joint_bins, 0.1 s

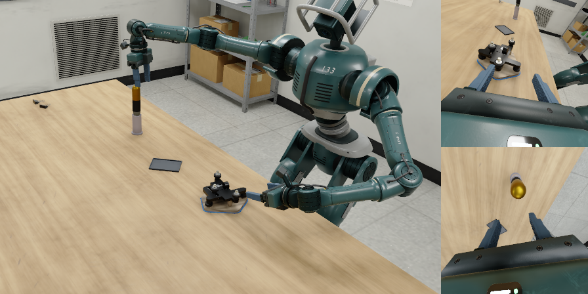R joints 98 60 -85 51 -89 105 -125, 498 -534 249, -5 10 -99, -89 -46 -1, 60. L joints 39 50 -52 87 -51 62 -85, 463 140 98, 0 -93 -37, -100 0 0, 80. Torso joints 357. Base. Camera 1401 1041 948, -57 -67 -48, -78 62 6

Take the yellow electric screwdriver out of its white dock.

129 128 127 124 123 125 121 138 128 128 128 128 128 128 128 186 128 128 128 128
